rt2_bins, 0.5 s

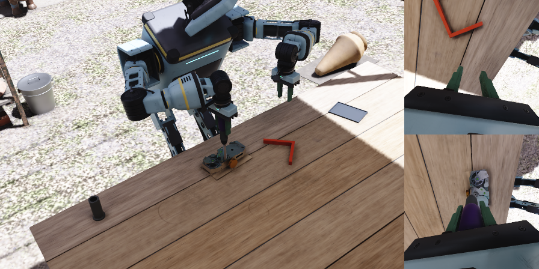R 507 -145 201, 0 -1 -100, -99 -17 0, 36. L 472 198 182, 0 0 -100, -99 -16 0, 39. Base. Camera 1668 -934 1288, -68 40 -62, 56 82 -8

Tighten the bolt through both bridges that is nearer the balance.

0 128 128 124 128 128 128 194 128 128 128 128 128 128 164 128 128 128
